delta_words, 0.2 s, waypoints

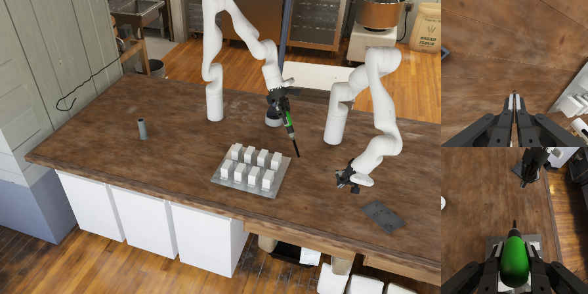R 259 908 1325, 32 87 -38, -42 -23 -88, 34. L 479 1102 1118, -26 91 33, -95 -30 8, 2. Camera 1190, -2 62 78, 100 3 0

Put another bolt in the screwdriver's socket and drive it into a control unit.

R up 1 tipaway 0 close 10 L left 10 up 2 away 7 tipnear 2 cw 13 tipleft 7 close 2
